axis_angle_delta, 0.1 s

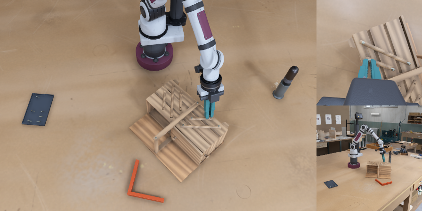R 406 151 146, 27 4 -96, 17 -98 0, 6. Camera 879 -82 1090, -49 5 -87, 13 99 -1

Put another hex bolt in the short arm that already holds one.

position: 0.0 0.0 -0.1; rotation: 0.62 -0.55 0.56 0.1; gripper: 0.4
